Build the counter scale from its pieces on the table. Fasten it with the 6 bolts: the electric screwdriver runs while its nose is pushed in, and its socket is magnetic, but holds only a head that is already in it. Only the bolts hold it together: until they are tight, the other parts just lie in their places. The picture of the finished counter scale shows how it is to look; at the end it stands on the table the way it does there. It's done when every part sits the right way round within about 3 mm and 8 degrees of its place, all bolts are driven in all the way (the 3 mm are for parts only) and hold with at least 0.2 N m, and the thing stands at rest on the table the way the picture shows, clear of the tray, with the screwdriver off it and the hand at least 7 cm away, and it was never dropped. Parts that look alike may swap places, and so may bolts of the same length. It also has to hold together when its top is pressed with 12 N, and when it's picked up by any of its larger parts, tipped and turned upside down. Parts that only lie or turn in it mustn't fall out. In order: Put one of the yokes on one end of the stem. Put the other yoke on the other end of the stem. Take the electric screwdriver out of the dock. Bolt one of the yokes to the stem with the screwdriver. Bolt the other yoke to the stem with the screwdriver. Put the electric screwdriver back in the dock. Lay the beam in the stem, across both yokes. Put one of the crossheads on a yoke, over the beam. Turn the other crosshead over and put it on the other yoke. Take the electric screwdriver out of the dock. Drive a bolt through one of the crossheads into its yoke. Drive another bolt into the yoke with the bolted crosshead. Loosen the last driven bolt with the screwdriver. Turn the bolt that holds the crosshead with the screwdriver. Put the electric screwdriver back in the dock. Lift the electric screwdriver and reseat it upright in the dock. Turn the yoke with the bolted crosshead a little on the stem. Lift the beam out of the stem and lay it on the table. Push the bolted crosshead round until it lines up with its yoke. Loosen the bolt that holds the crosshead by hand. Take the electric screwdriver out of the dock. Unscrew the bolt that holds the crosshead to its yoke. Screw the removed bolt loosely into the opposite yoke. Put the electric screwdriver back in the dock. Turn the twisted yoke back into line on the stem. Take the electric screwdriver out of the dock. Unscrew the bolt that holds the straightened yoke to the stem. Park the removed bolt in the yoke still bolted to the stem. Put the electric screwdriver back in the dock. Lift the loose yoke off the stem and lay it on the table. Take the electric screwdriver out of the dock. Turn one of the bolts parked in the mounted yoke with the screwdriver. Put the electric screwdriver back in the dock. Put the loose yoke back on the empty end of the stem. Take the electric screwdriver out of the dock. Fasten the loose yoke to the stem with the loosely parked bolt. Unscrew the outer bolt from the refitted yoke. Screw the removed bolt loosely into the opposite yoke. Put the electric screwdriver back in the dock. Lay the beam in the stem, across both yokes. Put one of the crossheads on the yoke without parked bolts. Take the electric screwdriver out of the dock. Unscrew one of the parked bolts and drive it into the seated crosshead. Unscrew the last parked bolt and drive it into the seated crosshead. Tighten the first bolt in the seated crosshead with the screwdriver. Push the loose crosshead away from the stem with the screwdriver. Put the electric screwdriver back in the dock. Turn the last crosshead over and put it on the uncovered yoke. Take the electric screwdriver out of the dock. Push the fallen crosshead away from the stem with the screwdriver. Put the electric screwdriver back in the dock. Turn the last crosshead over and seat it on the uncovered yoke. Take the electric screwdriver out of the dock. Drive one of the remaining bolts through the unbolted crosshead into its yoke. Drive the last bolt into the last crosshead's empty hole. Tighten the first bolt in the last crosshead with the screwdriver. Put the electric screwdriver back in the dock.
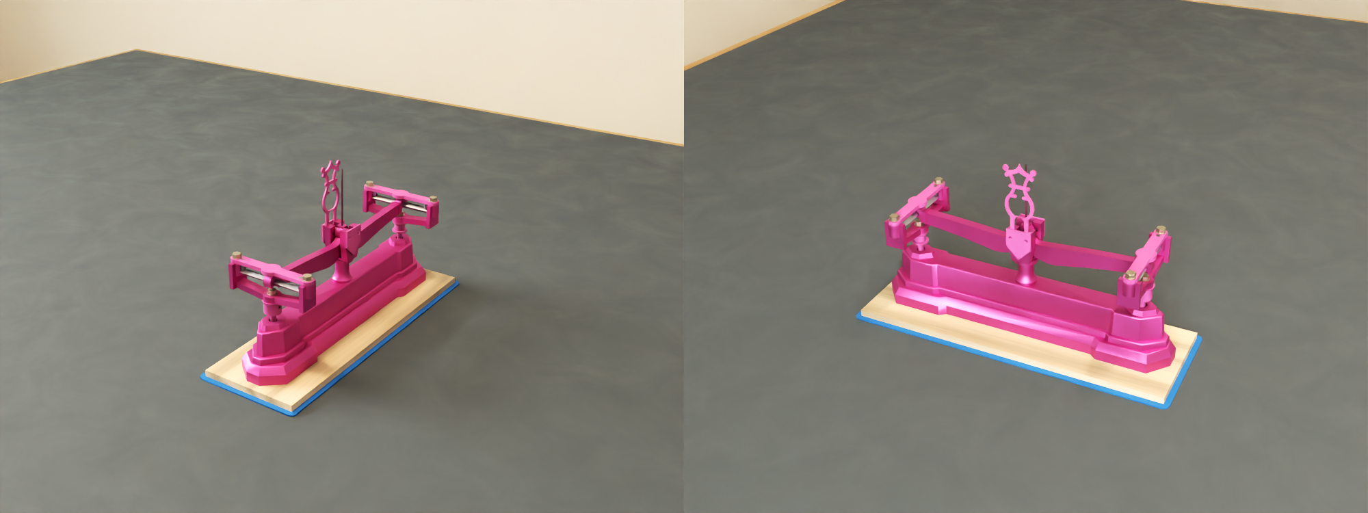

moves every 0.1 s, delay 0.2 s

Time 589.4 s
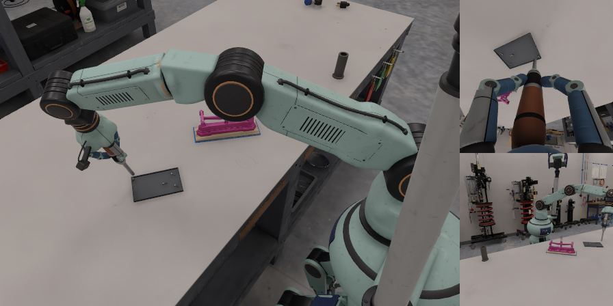C546 R421669403508593536413488548022t500475646i514507644m485507644e502594373

R503512476517474486500t499532481
R505514476517475485500t499532481
R507516478517475485500t499532481
R508518481516475484500t499532481
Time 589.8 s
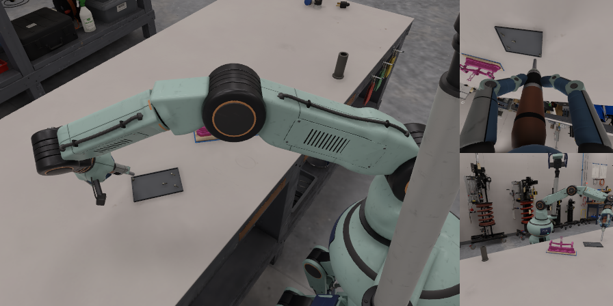C546 R422673394506580559401498513022t500475646i514507644m485507644e501595364

R510519482516476483500t499532481
R511519484515477483500t499532481
R513519486515476482500t499532481
R515518489515476481500t499532481
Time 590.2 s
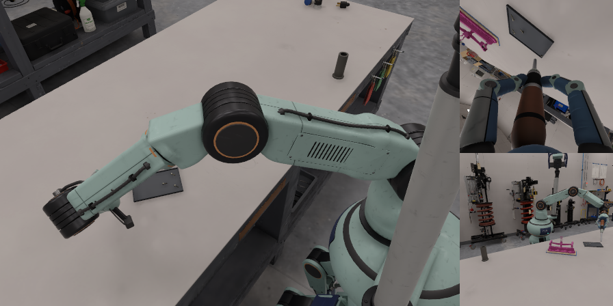C546 R426682386496561579407528474022t500475646i514507644m485507644e501597352

R516518492515477481500t499532481
R517518494515477481500t499532481
R517516496514477480500t499532481
R519515499514477480500t499532481
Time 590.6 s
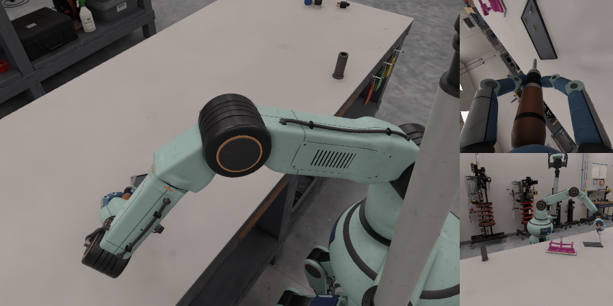C546 R433690382480544587434560455022t500475646i514507644m485507644e501598347

R519514501514478480500t499532481
R519514503513478480500t499531481
R518512504512479481500t499531481
R516509505511481483500t499531481
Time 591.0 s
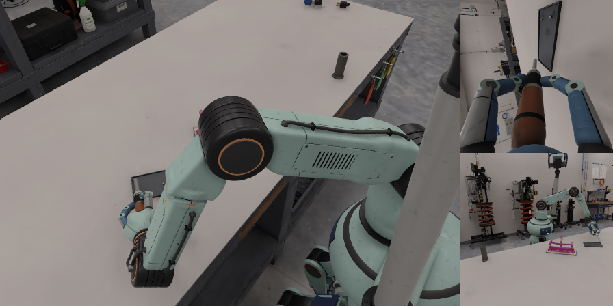C546 R439695382463535586468582453022t500475646i514507644m485507644e501598346

R512506505508485487500t499531481
R508504504505491491500t499531481
R505502502503495495500t499531482i481481484
R502500500501498498500t499531482
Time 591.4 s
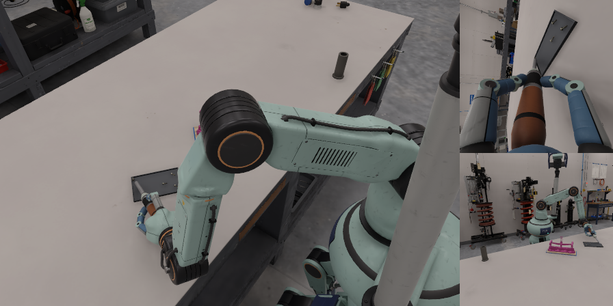C546 R445699384449533579502592462022t500475645i514507644m485507644e501596349

Rt499531482
Rt499531482
Rt499531482
Rt499531482
Rt499531482
Rt499531482
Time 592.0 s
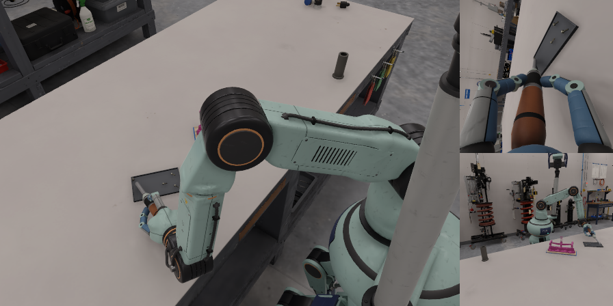C546 R446699384448534578504593463022t500475645i514507644m485507644e501596349

Rt499531482
Rt499531482
Rt499531482
Rt499531482
Rt499531482
Rt499531482
Rt499531482
Rt499531482
Rt499531482
Rt499531482
Rt499531482
Rt499531482
Rt499531482
Rt499531482
Rt499531482
Rt499531482m524476479
Rt499531482i481482484
Rt499531482
Rt499531482
Rt499531482
Rt499531482
Rt499531482
Rt499531482
Rt499531482
R499501502t499531482
R498503503t499531482m524476478
R496504505t499531482
R494504506t499531482
R494503506t499531482
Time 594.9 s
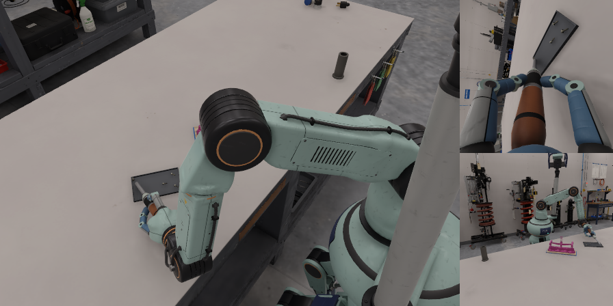C546 R445701386448534578504593463022t500475645i514507644m485507644e501597350

R495501505t499531482
R497500504500499500500t499531482
R498500504t499531482
R498500505501499497500t499531482
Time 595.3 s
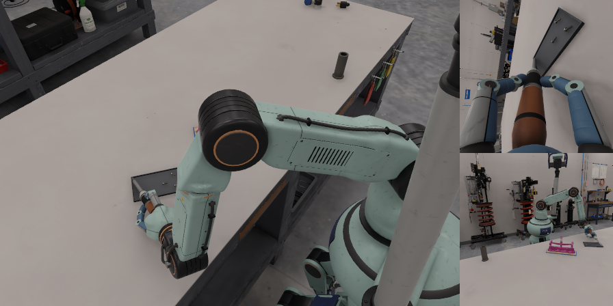C546 R442701388447533578504593463022t500475645i514507644m485507644e500599352

R498500504503498494500t499531482
R500500504508495487500t499531482
R501500505513491479500t499531482
R500499505516488474500t499531482
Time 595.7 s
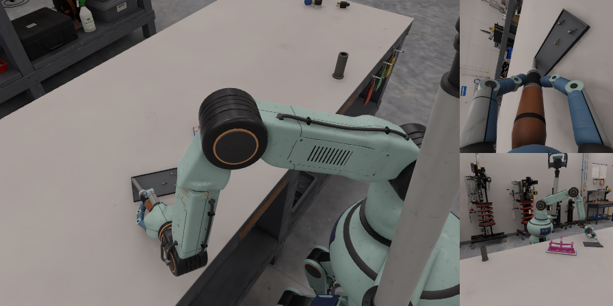C546 R442701389447533578515594470022t500475645i514507644m485507644e500599353

R500499504518488472500t499531482
R500499503518488472500t499531482
R500499503518487472500t499531482
R500499504519487471500t499531482
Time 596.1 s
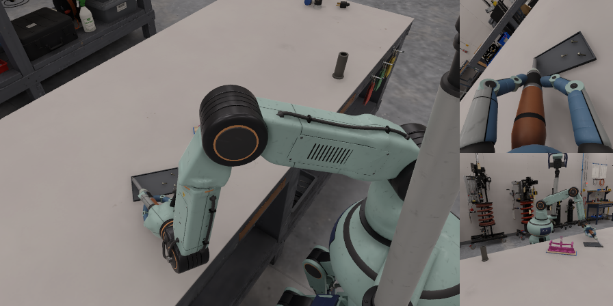C546 R443701390447534578554584500022t500475645i514507644m485507644e500598354

R499499503519488472500t499531482
R499499503518488472500t499531482
R499498503518487471500t499531482
R500497502518487471500t499531482
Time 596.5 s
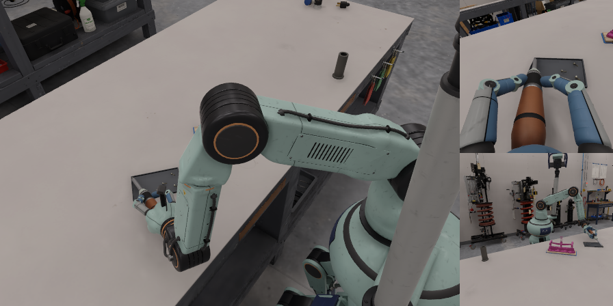C546 R443701391447534578580550533022t500475645i514507644m485507644e500597354

R499498501518488472500t499531482
R499499501518488472500t499531482
R499498501518487472500t499531482
R499498501518487472500t499531482
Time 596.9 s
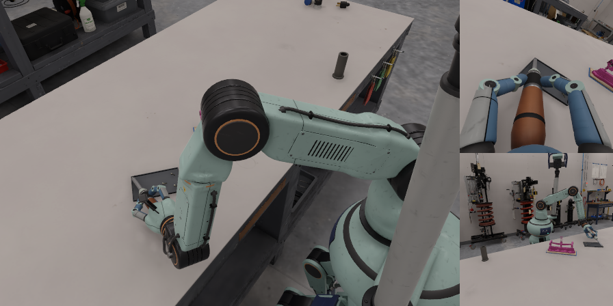C546 R443700391447535578584507554022t500475645i514507644m485507644e501596355

R498499501518487472500t499531482
R498499500518487472500t499531482
R498498500518488472500t499531482
R498498500516489474500t499531482
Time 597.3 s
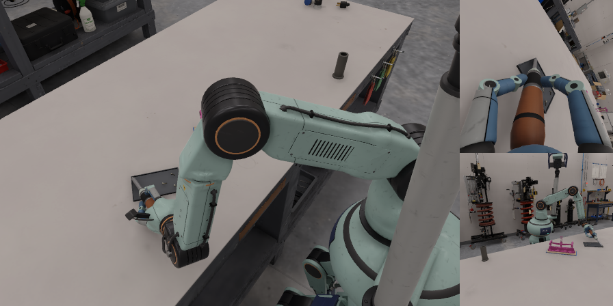C546 R443699391447535577561452563022t500475645i514507644m485507644e501595355

R499498499513490478500t499531482
R501497498509493486500t499531482
R503495497504497494500t499531482
R504492495500500499500t499531482
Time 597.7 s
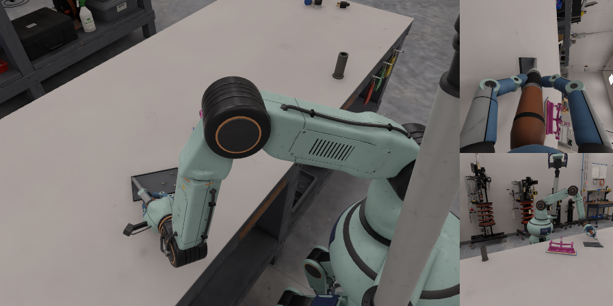C546 R443698391448535578533424556022t500475645i514507644m485507644e501594355

R503489493498503501500t499531482
R497487492495510505500t499531482
R488485492492518510500t499531482
R483484492489523514500t499531482
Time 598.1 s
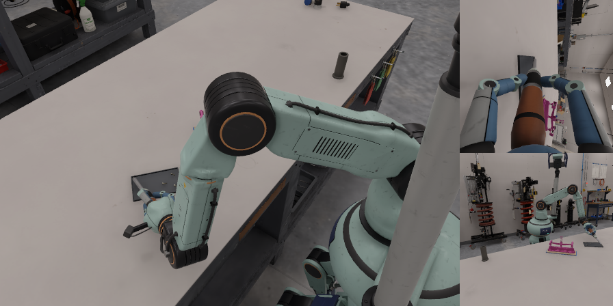C546 R444695389450536579535425556022t500475645i514507644m485506644e503592353

R481482494487525515500t499531482
R481480497486526515500t499531482
R482480500485525515500t499531482
R482480504484524516500t499531482
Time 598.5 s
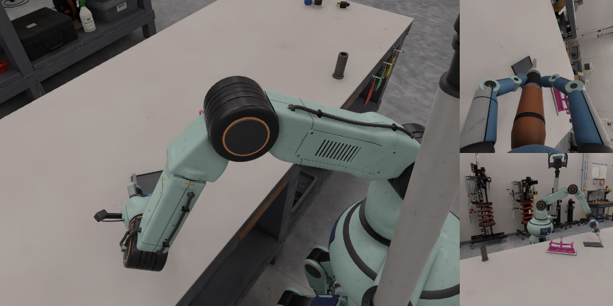C546 R436687386475545586571448547022t500475645i514507644m485506644e503591350

R482479508483524515500t499531482
R484479511482523514500t499531482
R487479513481523514500t499531482
R489478517480524514500t499531482
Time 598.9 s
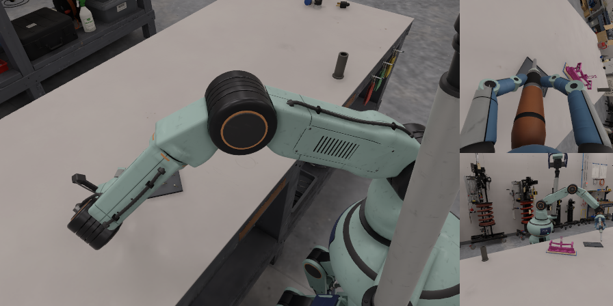C546 R429679388494563578594477526022t500475645i514507644m485506644e503590355

R491478519480523513500t499531482
R493480521480522512500t499531482
R496482524480523511500t499531482
R498485527479523511500t499531482m525477477
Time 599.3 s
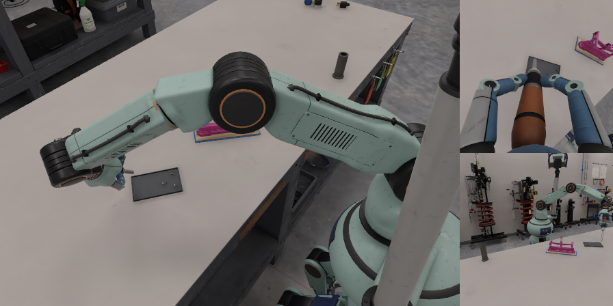C546 R425670396504584555600499494022t500475645i514507644m485506644e504588365

R500488528478522510500t499531482
R502491530478523509500t499531482
R503493531478523509500t499531482
R504496527481519507500t499531482
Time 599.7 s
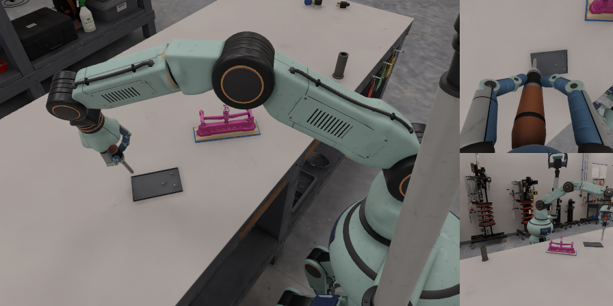C546 R425666407504597523591506458022t500475645i514507644m485507644e506587379

R505498520486513505500t499531482
R504500511492508503500t499531482
Rt499531482
Rt499531482
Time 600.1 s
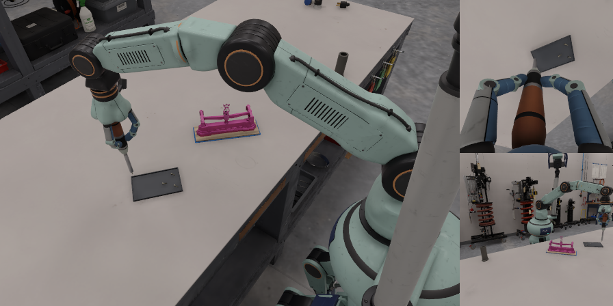C546 R426665415499600501580501440022t500475645i514507644m485507644e508587389

Rt499531482
Rt499531482
Rt499531482
R500499500t499531482
Rt499531482i480483483
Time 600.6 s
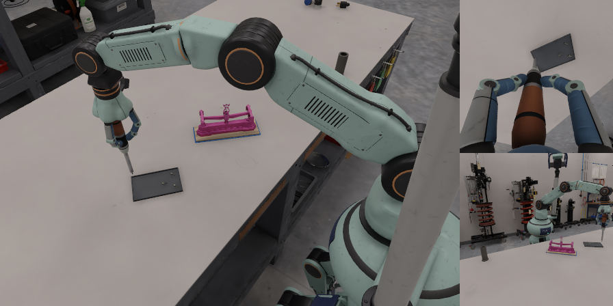C546 R426665415499600500579501439022t500475645i514507644m485507644e509587390

Rt499531482
Rt499531482
Rt499531482
Rt499531482
Rt499531482
Rt499531482
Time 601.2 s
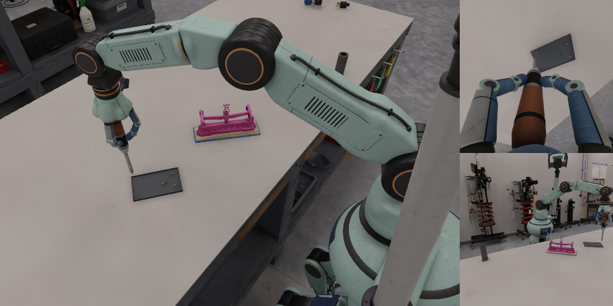C546 R426665415499600500579501439022t500475645i514507644m485507644e509587390

Rt499531482i480483484m525476477
Rt499531482
Rt499531482
Rt499531482
Rt499531482
Rt499531482
Rt499531482
Rt499531483
Rt499531483
Rt499531482
Rt499531482
Rt499531483
Rt498531483
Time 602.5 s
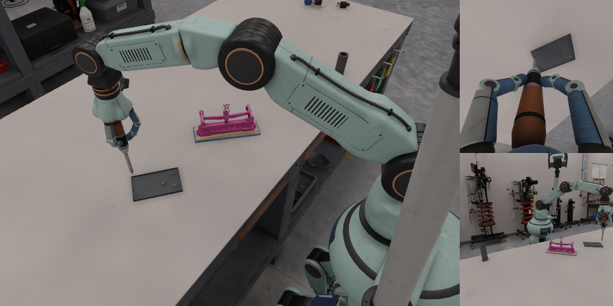C546 R426665415499600500579501439022t500475645i514507644m485506644e509587390

Rt498531483
Rt498531483
Rt498531483
Rt498531483
Rt498531483
Rt498531483
Rt498531483
Rt498531483
Rt498531483
R502498502500501500500t498531483
R506495506500503500500t498531483
R513490512499505500500t498531483
